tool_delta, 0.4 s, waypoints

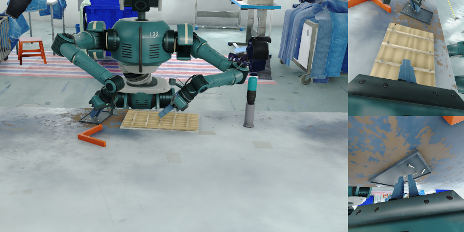R -319 683 1819, -47 78 41, -66 0 -75, 12. L -32 665 1793, -73 68 5, 7 1 100, 0. Base. Camera 705, 1 35 94, 100 -3 0

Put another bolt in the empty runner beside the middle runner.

R503500504500500501500 L498500502500499500500
